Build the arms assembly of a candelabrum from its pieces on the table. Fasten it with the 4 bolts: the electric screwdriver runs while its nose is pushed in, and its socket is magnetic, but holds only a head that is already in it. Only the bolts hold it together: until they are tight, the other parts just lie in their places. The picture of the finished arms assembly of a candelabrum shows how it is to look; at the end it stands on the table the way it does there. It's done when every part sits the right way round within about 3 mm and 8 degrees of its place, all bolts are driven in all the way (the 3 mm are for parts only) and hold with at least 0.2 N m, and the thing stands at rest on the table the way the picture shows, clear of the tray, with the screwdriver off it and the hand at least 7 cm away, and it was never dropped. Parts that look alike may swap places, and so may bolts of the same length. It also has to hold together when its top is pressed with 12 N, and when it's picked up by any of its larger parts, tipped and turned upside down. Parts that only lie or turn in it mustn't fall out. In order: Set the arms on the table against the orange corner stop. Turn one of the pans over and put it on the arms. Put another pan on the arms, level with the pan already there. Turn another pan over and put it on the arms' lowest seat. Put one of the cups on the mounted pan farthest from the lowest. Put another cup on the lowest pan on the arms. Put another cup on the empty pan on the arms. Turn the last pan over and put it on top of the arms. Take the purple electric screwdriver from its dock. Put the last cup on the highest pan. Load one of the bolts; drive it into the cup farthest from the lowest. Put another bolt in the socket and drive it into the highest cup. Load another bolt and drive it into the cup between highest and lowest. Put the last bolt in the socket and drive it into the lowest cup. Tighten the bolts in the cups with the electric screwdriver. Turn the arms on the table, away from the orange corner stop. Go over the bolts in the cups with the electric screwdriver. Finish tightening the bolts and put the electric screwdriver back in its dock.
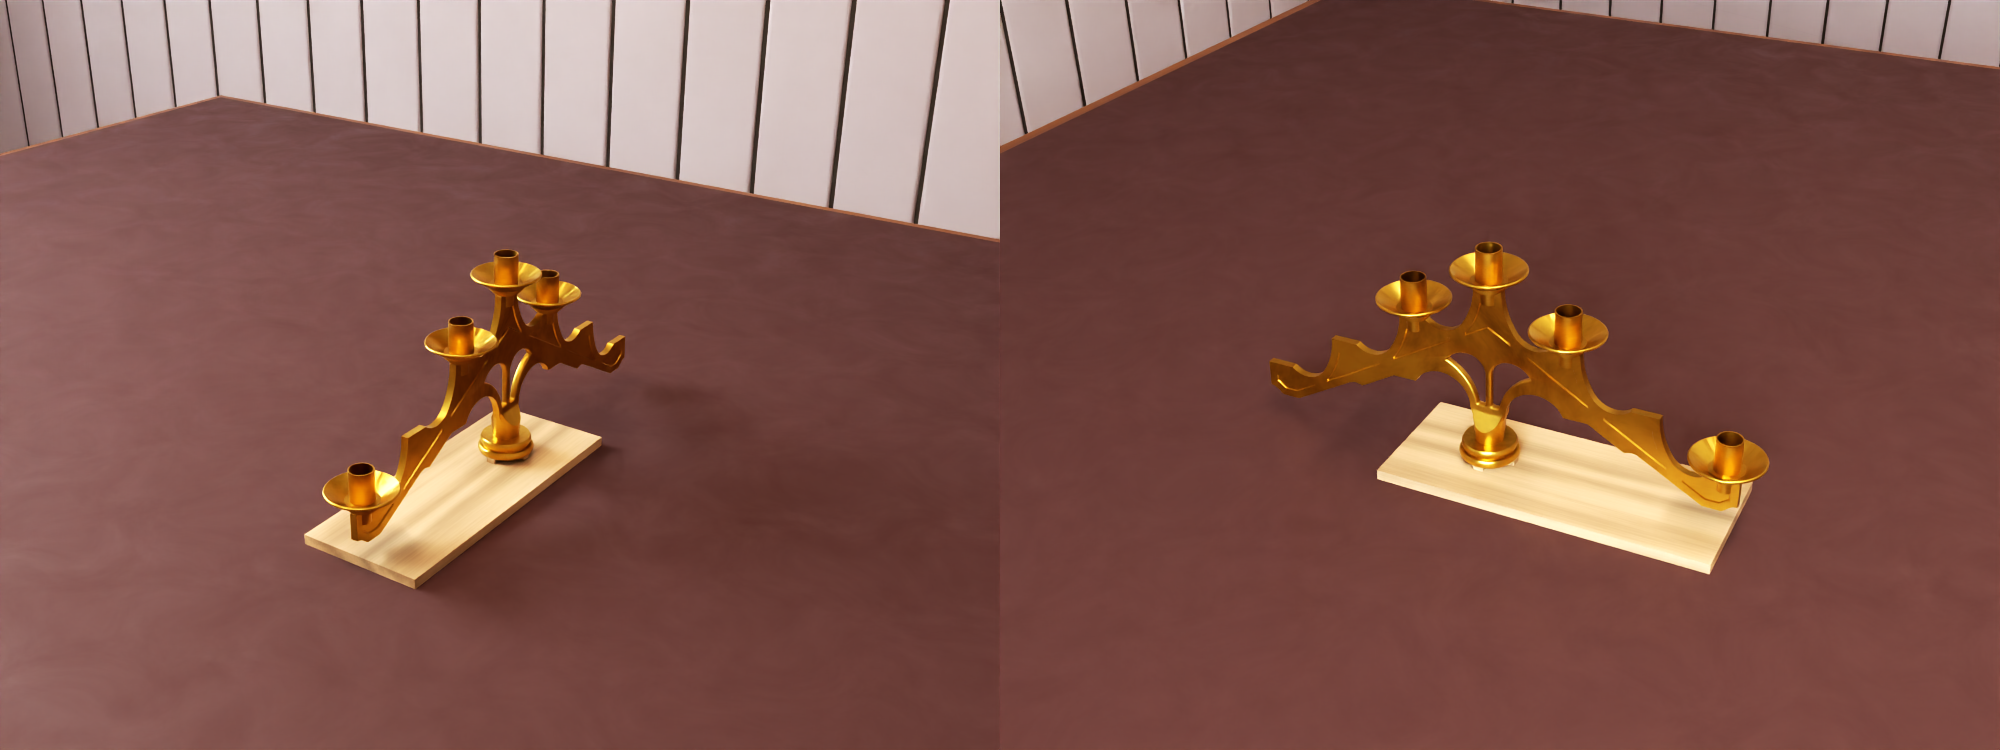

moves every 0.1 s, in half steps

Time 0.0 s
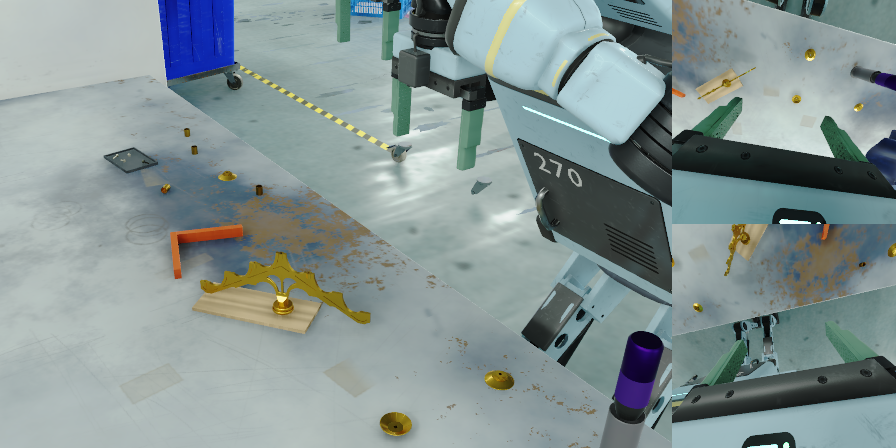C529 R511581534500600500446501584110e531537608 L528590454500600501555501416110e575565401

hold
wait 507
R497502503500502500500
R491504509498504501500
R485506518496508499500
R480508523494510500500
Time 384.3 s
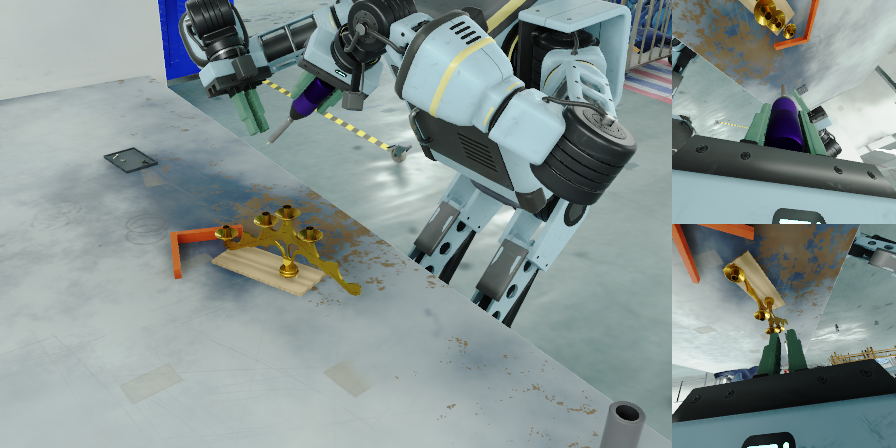C529 R466621547538581456575500566011e446619636 L488599522453570554415449492036e574591455

hold
hold
hold
hold
hold
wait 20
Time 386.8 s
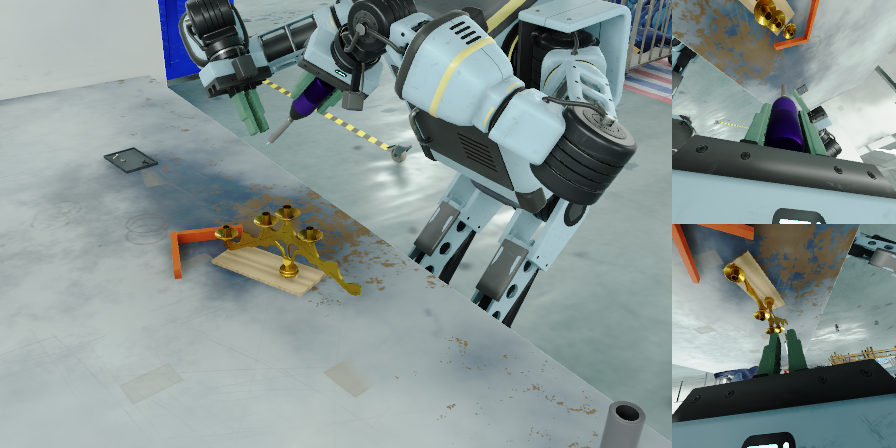C529 R466621547538581456575500566011e446619636 L488599522453570554415449492036e574591455

hold
hold
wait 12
R502502499499498503489 L500498500499500498500
R501508497494492508500 L500494494494498494500
R502518493489484518500 L500490487487496485500
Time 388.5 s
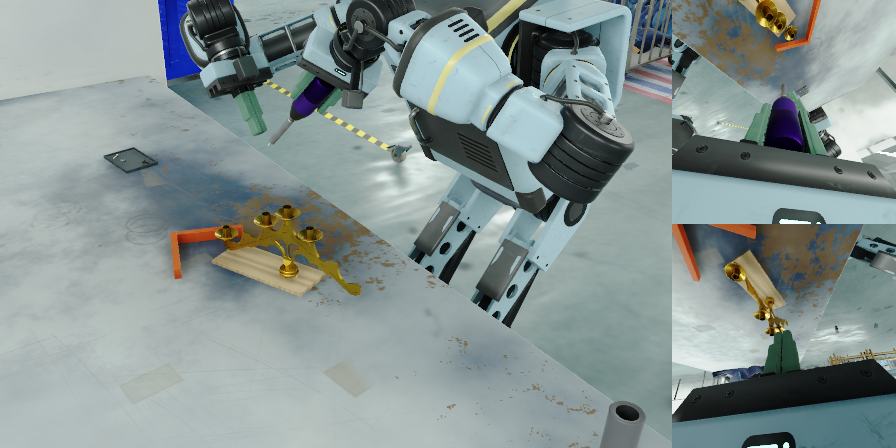C529 R466622546537581455574504568000e446619636 L488599522454572552413451493036e572590455

R503532489482474535500 L501490478477496474500
R504544482477462550500 L501494470465494465500
R507552477476454561500 L501502464457490460500
R510554473478450566500 L502516461454490458500
R508554474483450569500 L502530461457490460500e444456534
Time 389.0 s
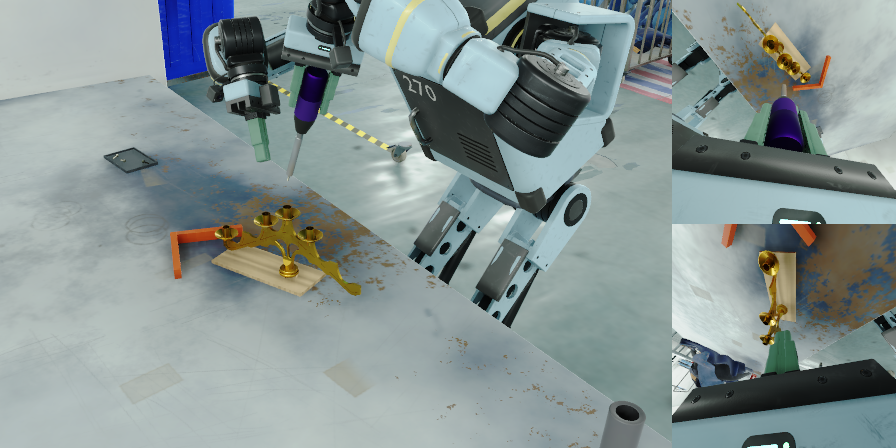C529 R468634541516584448532546583000e448624637 L488599513481596522402481498036e557577461

R507556477486448572500 L499538466463490464500
R507556477492448572500 L501532477473494475500e470470523
R509556476497450573500 L501520489483496487500e488470515
R506554475501452573500e497500480 L503506495
R505554477507454571500 L502502499
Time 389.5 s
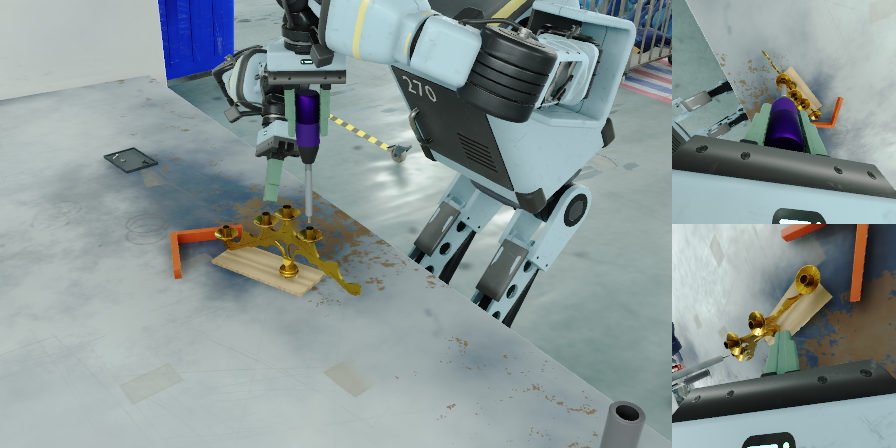C529 R471650534486580442457548576000e449625634 L489607508501600500400501494036e550570466

R506548475511454572500
R509558478516458566500 L500502500499500498500
R509554476514468554500
R507548477511478539500e509504463
R507536483507488521500
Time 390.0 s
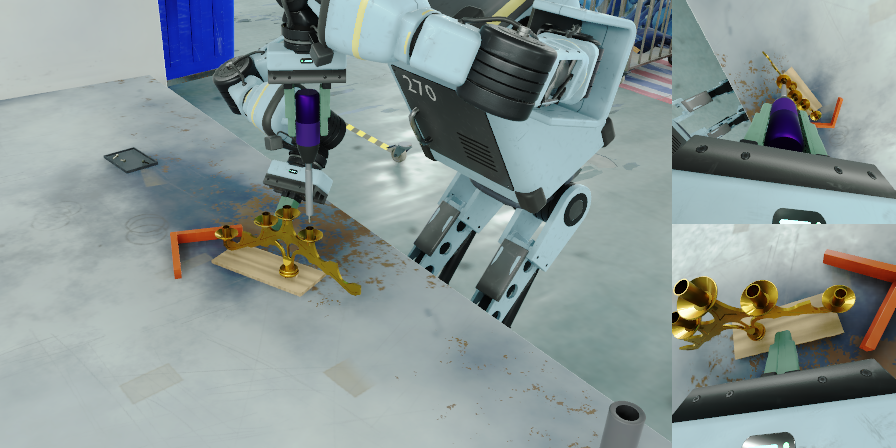C529 R474664527463572441417504556000e451626624 L489607508501600500400501494036e550570466

R507524489
R505514496501500502500
hold
hold
hold
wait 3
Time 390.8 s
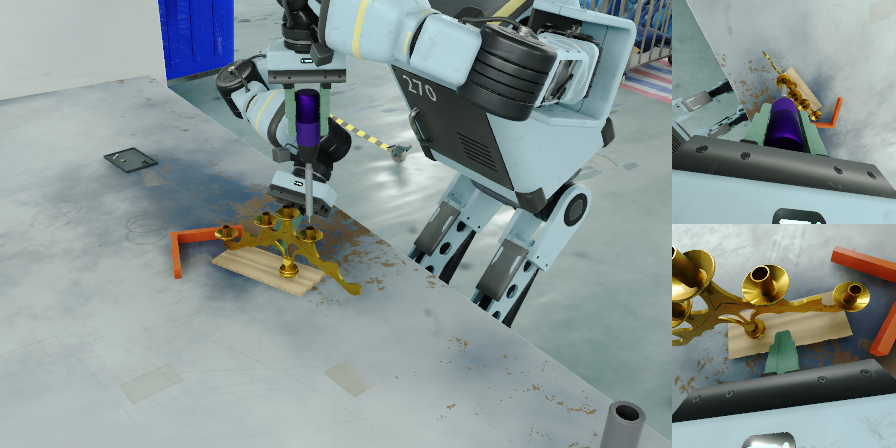C529 R475667526461571441416500555000e452627622 L489607508501600500400501494036e550570466

hold
hold
hold
hold
hold
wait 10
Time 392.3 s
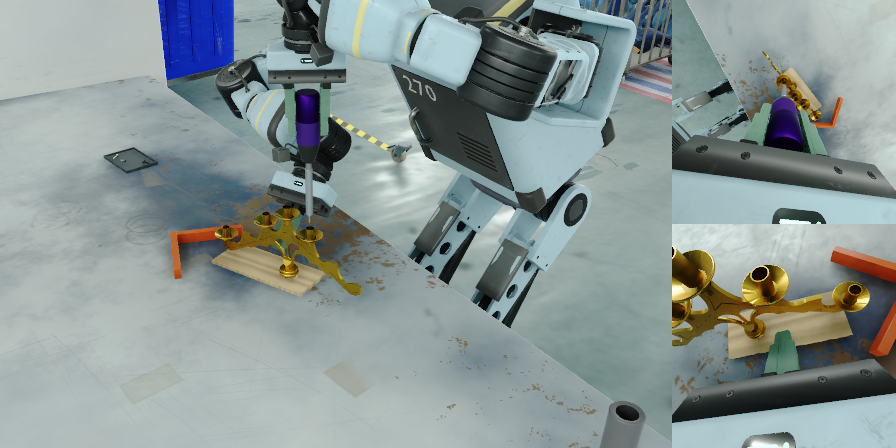C529 R475667526461571441416500555000e452627622 L489607508501600500400501494036e550570466

hold
hold
hold
hold
hold
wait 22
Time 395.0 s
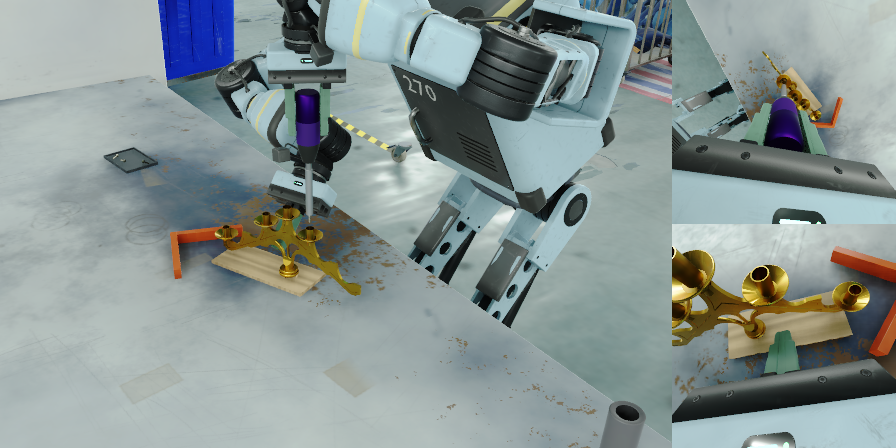C529 R475667526461571441416500555000e452627622 L489607508501600500400501494036e550570466

hold
hold
hold
hold
hold
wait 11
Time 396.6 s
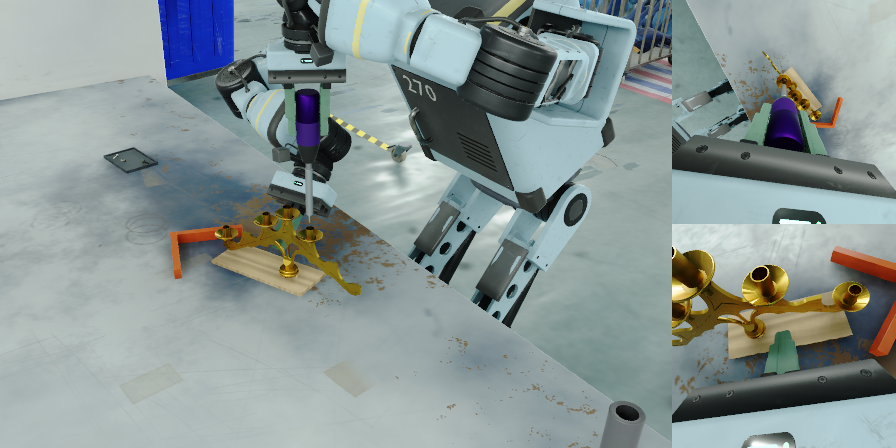C529 R475667526461571441416500555000e452627622 L489607508501600500400501494036e550570466

hold
hold
hold
hold
hold
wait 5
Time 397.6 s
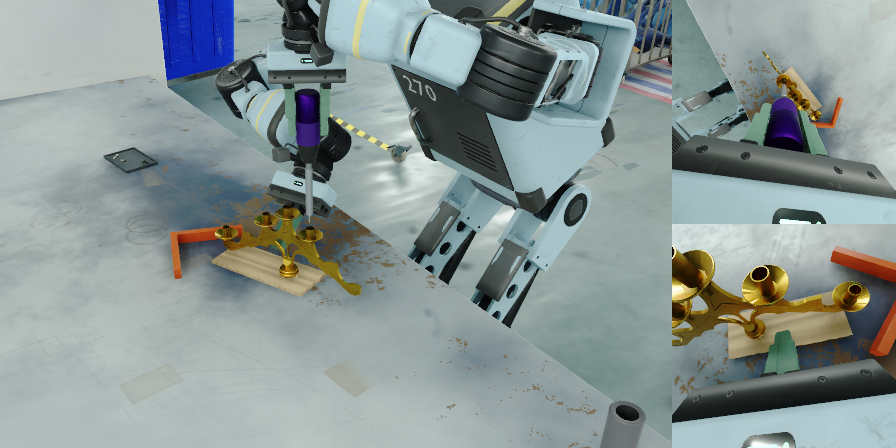C529 R475667526461571441416500555000e452627622 L489607508501600500400501494036e550570466

hold
hold
hold
hold
hold
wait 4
